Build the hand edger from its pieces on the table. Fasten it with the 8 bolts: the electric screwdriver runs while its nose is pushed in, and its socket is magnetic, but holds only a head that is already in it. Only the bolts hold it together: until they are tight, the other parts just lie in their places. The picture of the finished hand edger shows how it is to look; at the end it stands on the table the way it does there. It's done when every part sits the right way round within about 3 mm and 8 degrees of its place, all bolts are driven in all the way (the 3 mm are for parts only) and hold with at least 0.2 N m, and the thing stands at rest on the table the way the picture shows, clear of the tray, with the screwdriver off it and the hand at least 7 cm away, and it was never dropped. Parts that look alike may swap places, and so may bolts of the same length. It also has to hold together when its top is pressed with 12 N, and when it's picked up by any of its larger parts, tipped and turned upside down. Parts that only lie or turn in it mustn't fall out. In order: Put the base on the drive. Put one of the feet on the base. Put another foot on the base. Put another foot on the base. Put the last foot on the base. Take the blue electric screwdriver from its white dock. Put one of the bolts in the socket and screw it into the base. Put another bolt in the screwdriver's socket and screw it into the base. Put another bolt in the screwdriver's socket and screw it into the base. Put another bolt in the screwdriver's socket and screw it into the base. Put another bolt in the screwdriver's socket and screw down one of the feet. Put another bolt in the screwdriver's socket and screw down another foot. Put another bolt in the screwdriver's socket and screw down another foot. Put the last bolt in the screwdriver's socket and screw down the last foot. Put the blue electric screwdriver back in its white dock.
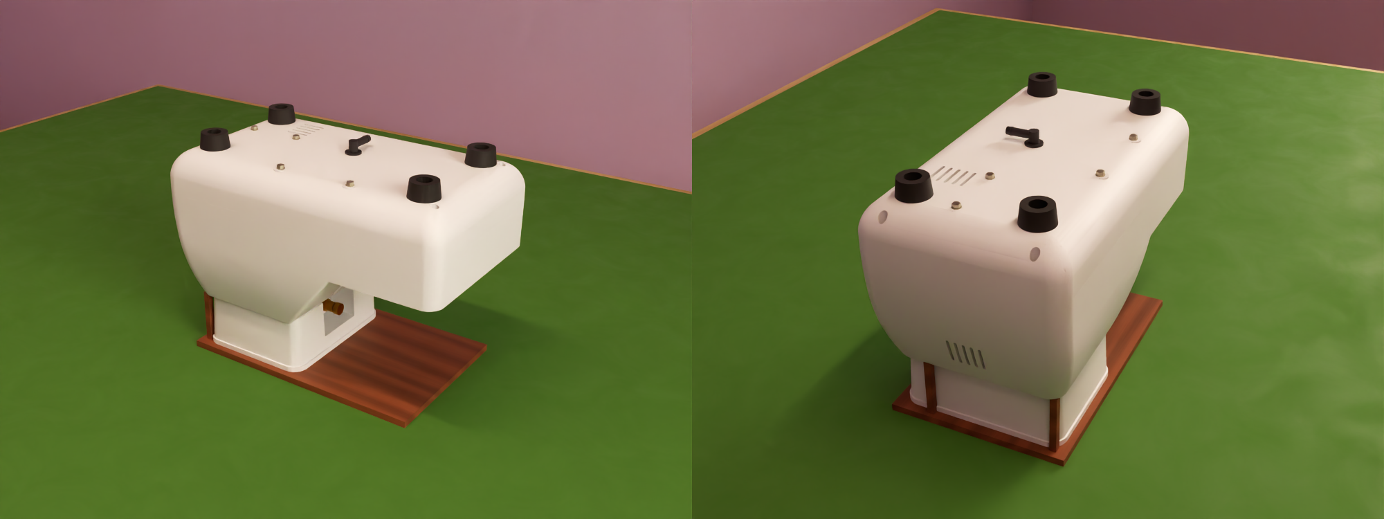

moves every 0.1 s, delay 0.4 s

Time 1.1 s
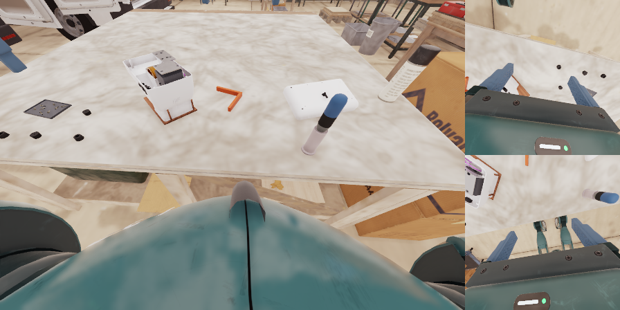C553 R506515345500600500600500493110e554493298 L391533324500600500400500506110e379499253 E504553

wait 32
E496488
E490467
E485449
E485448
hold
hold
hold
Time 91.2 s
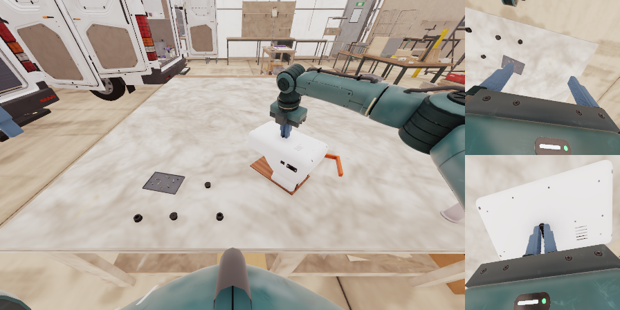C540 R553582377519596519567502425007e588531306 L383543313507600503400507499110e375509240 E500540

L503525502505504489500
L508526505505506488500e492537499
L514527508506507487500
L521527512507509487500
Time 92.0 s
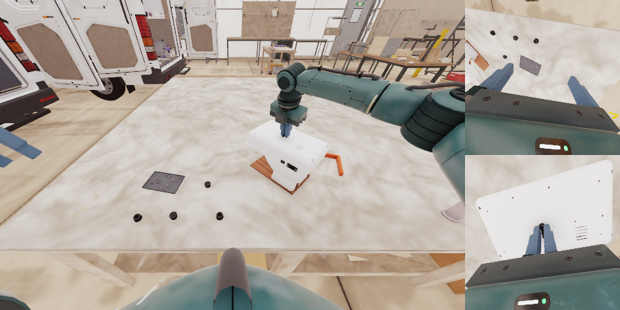C540 R553581377519596519567502425007e588530306 L389562316540591513409538518110e368537238 E500540

L537517519499506492500e509520527
L542516520498508494500e510516531
R500500500 L545512520498509496500e512512535
L549508520499510497500e514508537
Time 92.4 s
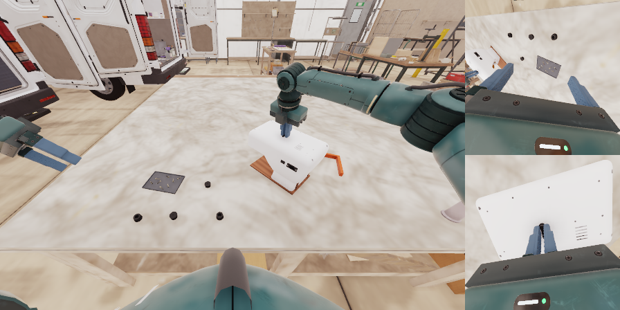C540 R553581377519596519567501425007e588530306 L402571324555583511418550529110e370552247 E500540

L551505519500511499500e516501538
L551502517500512502500e518495539
L550499514500512504500e519490538
L548497512501512506500e520485536
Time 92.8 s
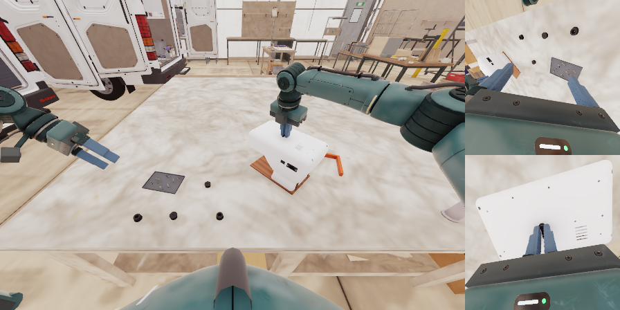C540 R553581377519596519567501425007e588530306 L421577333561579501426556538110e375558262 E500540

L544496510502511508500e521481534
L540495508503511509500e521476531
L536495506503510511500e522473528
L529494506504508512500e522471524
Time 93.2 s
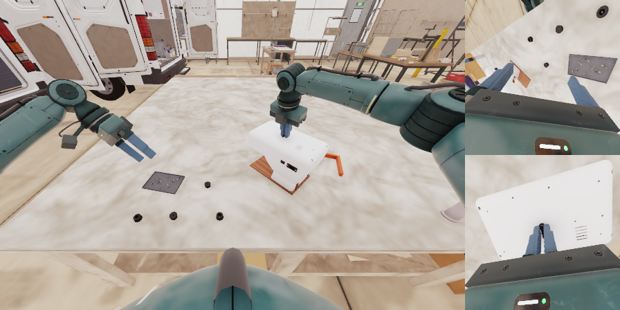C540 R553581377519596519567501425007e588530306 L443577339556582490432553551110e383554279 E500540

L524494506504507512500e521470520
Re500503500 L519495505505506512500e520470516
L515495505505505513500e519470513
L510494505505504513500e519471510
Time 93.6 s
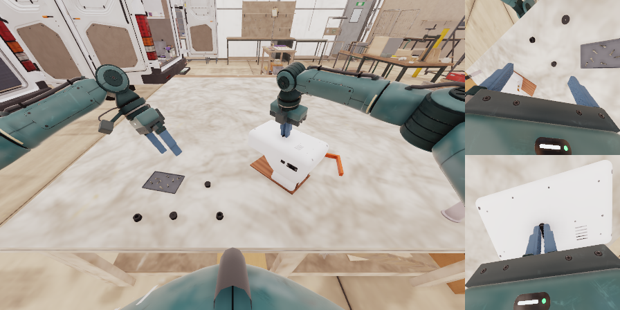C540 R552582377519596519567501425007e588530306 L458576342540591487433539563110e393544291 E500540

L507492506505504512500e518471507
L504493505505503511500e516475505
L502493505504501510500e513478503
L500494505504501509500e512480502
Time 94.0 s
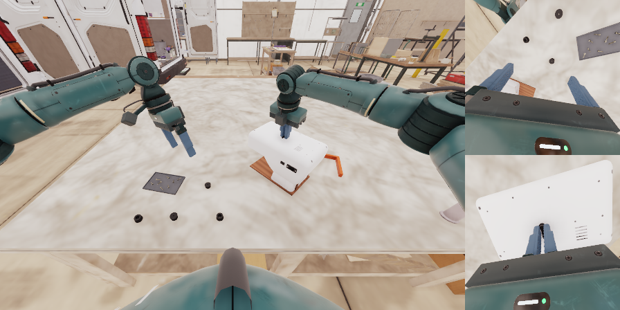C540 R552582377519596519567501425007e588530306 L465572345519598491432519571110e401530297 E500540

L499495504504501507500
L499496503503500505500e507488499
Re500497500 L500497502502500504500
L500498502
